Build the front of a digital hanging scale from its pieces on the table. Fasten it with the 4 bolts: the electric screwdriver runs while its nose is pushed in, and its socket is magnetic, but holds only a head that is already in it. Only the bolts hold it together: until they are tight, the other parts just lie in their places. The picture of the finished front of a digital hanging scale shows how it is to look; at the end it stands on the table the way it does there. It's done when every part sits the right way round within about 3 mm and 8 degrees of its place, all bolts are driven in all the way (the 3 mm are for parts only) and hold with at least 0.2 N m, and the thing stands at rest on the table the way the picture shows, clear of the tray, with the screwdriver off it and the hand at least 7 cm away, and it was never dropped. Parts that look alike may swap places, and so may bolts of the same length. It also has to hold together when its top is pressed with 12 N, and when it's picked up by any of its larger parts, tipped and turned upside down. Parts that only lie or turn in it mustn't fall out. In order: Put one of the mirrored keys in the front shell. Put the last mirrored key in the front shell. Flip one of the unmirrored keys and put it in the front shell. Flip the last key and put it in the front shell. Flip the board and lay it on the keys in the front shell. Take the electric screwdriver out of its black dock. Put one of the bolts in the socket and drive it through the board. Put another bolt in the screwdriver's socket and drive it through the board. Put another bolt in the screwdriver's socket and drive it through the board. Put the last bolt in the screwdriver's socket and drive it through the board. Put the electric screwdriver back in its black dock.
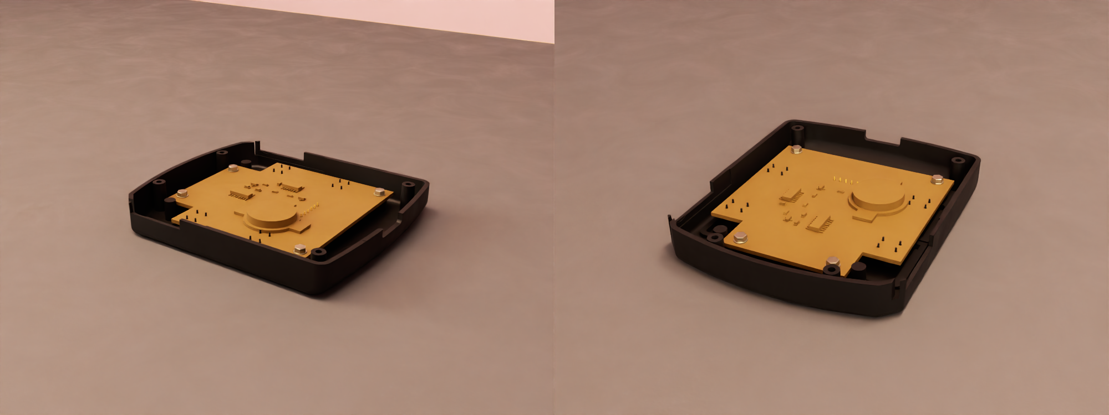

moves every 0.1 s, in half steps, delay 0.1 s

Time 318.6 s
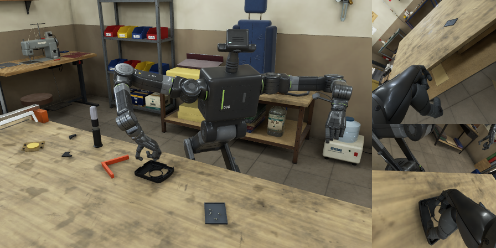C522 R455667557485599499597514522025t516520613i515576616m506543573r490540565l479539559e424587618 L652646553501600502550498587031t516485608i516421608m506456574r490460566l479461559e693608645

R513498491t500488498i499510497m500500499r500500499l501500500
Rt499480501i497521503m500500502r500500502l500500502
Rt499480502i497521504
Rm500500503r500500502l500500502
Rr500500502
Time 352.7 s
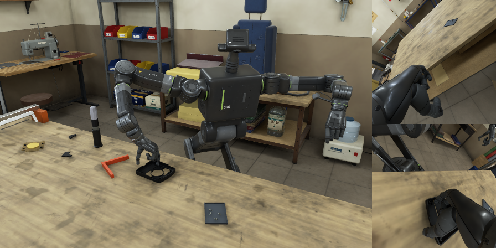C522 R453673562486599499598514516050t515502625i515591626m506544574r490541566l479539559e425583620 L652646553501600502550498587031t516485608i516421608m506456574r490460566l479461559e693608645

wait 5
Re495514508
hold
hold
hold
R500496500
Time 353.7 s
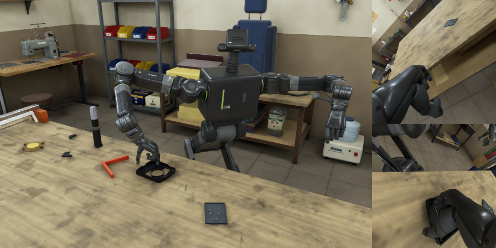C522 R453672562486599499598514516050t515502625i515591626m506544574r490541566l479539559e424585621 L652646553501600502550498587031t516485608i516421608m506456574r490460566l479461559e693608645

R500490500
R502480500t500501499i500496494
R504474496t500505494i500490486
R511472487t500510487i500490484
R524480476t501510484i500497492
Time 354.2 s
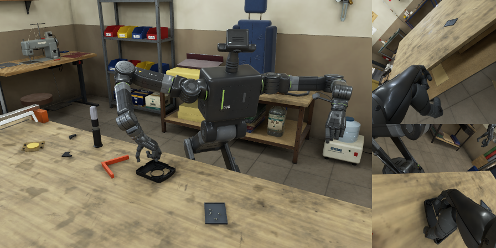C522 R454669561486599499598514516041t515507621i515582615m506544574r490541566l479539559e424584622 L652646553501600502550498587031t516485608i516421608m506456574r490460566l479461559e693608645

R532488470t500506493i500499500
R532496474t500509498i502490496m500500498r500500499l500500498
R521498481t500515499i503483492m500500497r500500497l500500497
R511498493t501514498m500500497
R504498498t500493497i498509502m500500502r500500502l500500502
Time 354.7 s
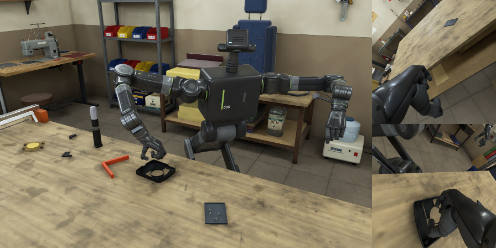C522 R459667556486599500598514516016t516525610i518567605m506544572r490541564l479539557e424587618 L652646553501600502550498587031t516485608i516421608m506456574r490460566l479461559e693608645

Rt500488498i498514504m500500502r500500502l500500502
Rm500500503r500500502
Rr500500501l500500501
hold
hold
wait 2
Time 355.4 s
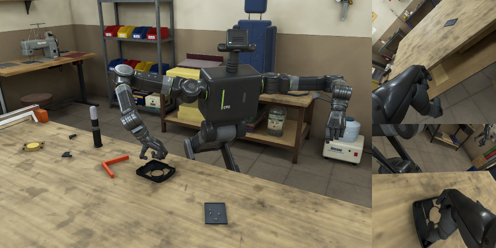C522 R460667556486599500598514516031t516515608i516579608m506544574r490540566l479539560e424587617 L652646553501600502550498587031t516485608i516421608m506456574r490460566l479461559e693608645

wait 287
R498498500t499496506i499504507
R496498502t499492512i499510515
R490498505t499489515i499508515
R483500507t500492510i500503508
R479504509i500502503
R479504511
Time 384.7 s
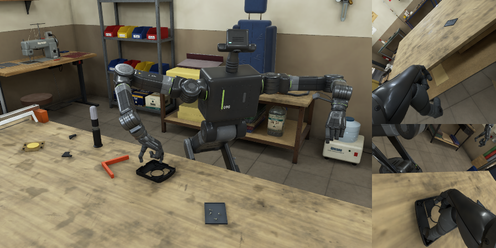C522 R457667556486599499598514516048t515503624i515589625m506544575r490540566l479539560e424587618 L652646553501600502550498587031t516485608i516421608m506456574r490460566l479461559e693608645

R481504509500500502500t500499500
R485506507t500499500
R490512505
R496518502
R500520500
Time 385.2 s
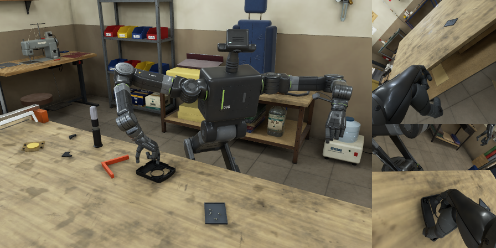C522 R454669558485599499598515516050t515502624i515591625m506544575r490540566l479539560e424586620 L652646553501600502550498587031t516485608i516421608m506456574r490460566l479461559e693608645

R502520498
R502514498
hold
hold
hold
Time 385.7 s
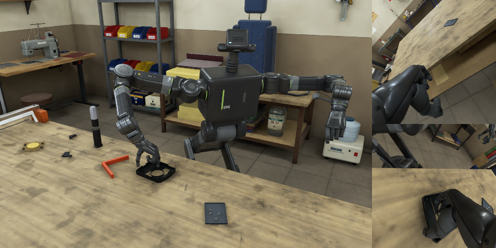C522 R454673558485599499598515516050t515502624i515591625m506544575r490540566l479539560e424587618 L652646553501600502550498587031t516485608i516421608m506456574r490460566l479461559e693608645

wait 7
R500500500
hold
hold
R500498502
R500500504
R502500506i501500500
R501500508
R501500510
R499498510
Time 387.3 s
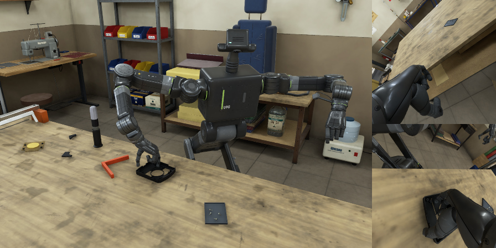C522 R454673559485599499598515516050t515502624i515591625m506544575r490540566l479539560e424587618 L652646553501600502550498587031t516485608i516421608m506456574r490460566l479461559e693608645

R499500508
R499500508
R499500508
R499498508
R500498506
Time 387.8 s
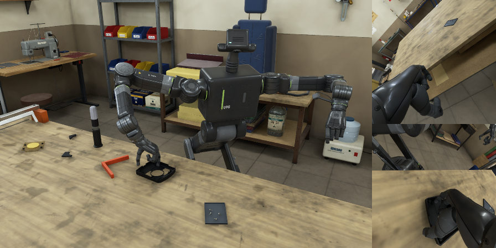C522 R454674561485599499598515516050t515502624i515591625m506544575r490540566l479539560e424586620 L652646553501600502550498587031t516485608i516421608m506456574r490460566l479461559e693608645

R500500504i500501500
hold
hold
Ri500501500
hold
R502500500
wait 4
Ri501502500
R500496500
R500488500
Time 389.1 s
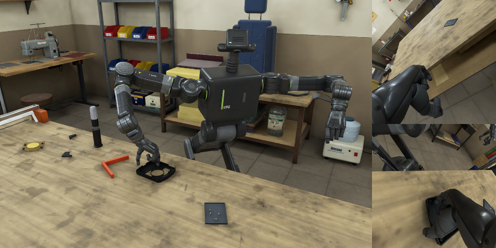C522 R453674562485599500598515516050t515502624i515591626m506544575r490540566l479539560e424585620 L652646553501600502550498587031t516485608i516421608m506456574r490460566l479461560e693608645

R504478498t500504496i500495492
R508470495t500510490i500489485
R517472483t500512486i500490488
R526476474t500512497i500491500m500500498r500500499l500500499
R528486470t501520494i502482496m500500497r500500497l500500497
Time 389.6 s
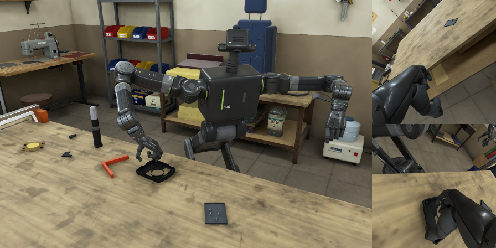C522 R454670561485599499598515516037t516510618i515582614m506544575r490540566l479539560e424584621 L652646553501600502550498587031t516485608i516421608m506456574r490460566l479461560e693608645

R526490474t502525490i504475488m500500497l501500497
R517494485t502522487i504479486m500500497r500500497l501501497
Rt500487497i499513499m500500502r500500502l500500502
Rt499476503i496523505r500500502l500500502
hold
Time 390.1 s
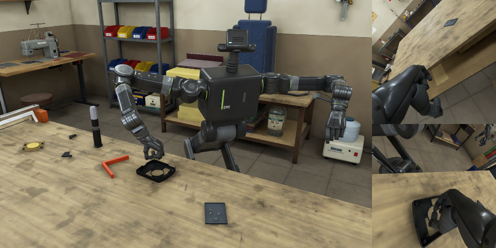C522 R460667555485599500598515516000t517536604i519558604m506544571r490540563l479539557e424587617 L652646553501600502550498587031t516485608i516421608m506456574r490460566l479461560e693608645

Ri499508501m500500501r500500501l500500501
Rm500500501r500500501l500500501
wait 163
Lt500501502i500498503
Lt501506509i499491511
Lt502515515i499482515
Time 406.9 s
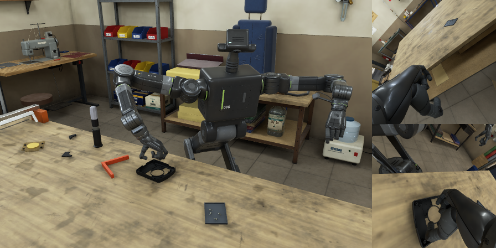C522 R460667555485599499598515516031t516515608i516579608m506544574r490540566l479539559e424587617 L652646553501600502550498587032t516485608i516421608m506456574r490460566l479461560e693608645

Lt498522513i500478511
Lt501519506i501488505
Lt499511500i501494500
Lt499504499
hold
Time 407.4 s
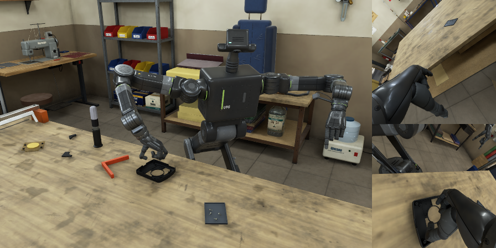C522 R460667555485599499598515516031t516515608i516579608m506544574r490540566l479539559e424587617 L652646553501600502550498587068t517510624i515397624m506456574r490460566l479461560e693608645

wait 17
Lt500499500i500501500
L504500500500504500500t500494501i500507501
L510504499500512500500t500489501i500511501
L520508499500524500500t500485501i500508500
L530514498500536500500t500487500i500505498
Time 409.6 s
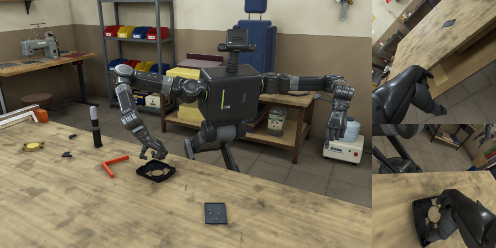C522 R460667556485599499598515516031t516515608i516579608m506544574r490540566l479539559e424587617 L653646553501600502554498584056t515503624i515407627m506456574r490460566l479461560e693608645

L540518497500548500500t500489500i500507499
L546522495500556500500t500488500i500510500
L550524495500562500500t500488500i500512500
L550526495500564500500t500495500i500506500
L550524495500564500500t501480496i502520496m500500498r500499498l500499498
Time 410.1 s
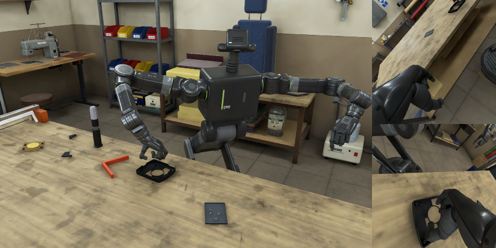C522 R460667555485599499598515516031t516515608i516579608m506544574r490540566l479539559e424587617 L663652552501600501584498554030t515484625i515421626m506456574r490460566l479461560e692611640

L548524497500564500500t503464489i504535489m500500497r500500497l501500497
L548526497500564500500t504460484i505539484m500500497r500500497l501500497e485506433
L548528495500564500500t499516504i498484504m500500502r500500502l500500502
L551528493500564498500m500500502r500500502l500500502
R500498500 L551526493500564498500i497479505m500500502
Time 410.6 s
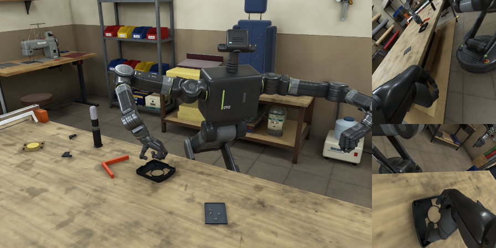C522 R460667555485599499598515516031t516515608i516579608m506544574r490540566l479539559e424587617 L675658551501600500600499504004t516466622i517439623m506457573r490460564l479461558e689613625

L548524495500560498500m500500501r500500501l500500501
L542520497500552498500
L532516500500540498500
L524512500500530498500
L514506501500518498500
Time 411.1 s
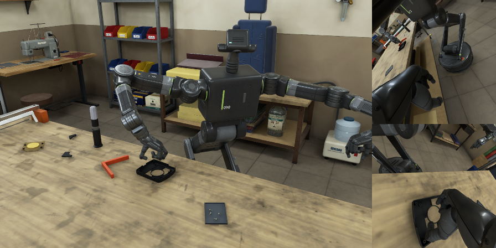C522 R460667555485599500598515516031t516515608i516579608m506544574r490540566l479539559e424587617 L685663550501600500593499463026t515482625i515425625m506456574r490460566l479461560e682615608

hold
L502498500
hold
hold
hold
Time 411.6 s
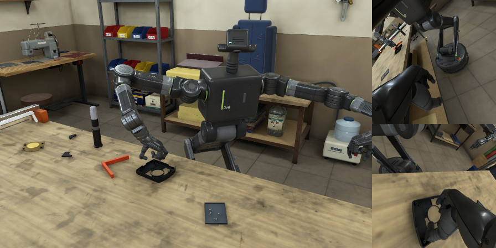C522 R460667555485599500598515516031t516515608i516579608m506544574r490540566l479539559e424587617 L686664550502600500591498458026t515482625i515425625m506456574r490460566l479461560e680615605

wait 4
R504496498
R511494493500504498500e496514496
R523488482502506498500
R536478468502510496500e493536480
R549468457502514496500e494544470
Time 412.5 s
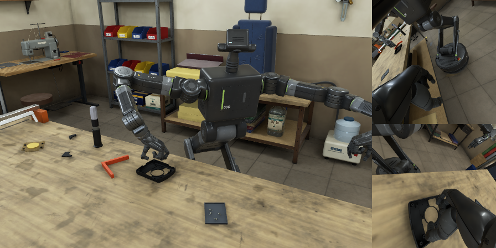C522 R462666553486599501598514513031t516515608i516579608m506544574r490540566l479539559e423589616 L686664550502600499591498458026t515482625i515425625m506456574r490460566l479461560e680615605

R560456448502518496500
R568444440502520498500e500554448
R576432437502524498500
R582418437500526498500
R584404440498530498500
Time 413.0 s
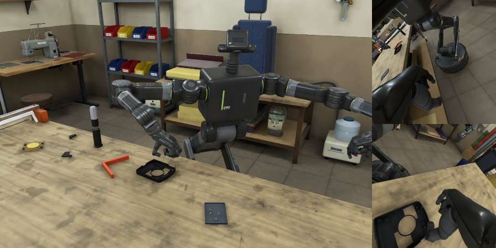C522 R478654539489599505599512497031t516515608i516579608m506544574r490540566l479539559e423601605 L686664550502600500591498458026t515482625i515425625m506456574r490460566l479461560e680615605

R586394448496532496500e524532417
R583386456496534496500e530520416
R581382463496534494500
R574386473496532494500e537498422
R567392483494530494500
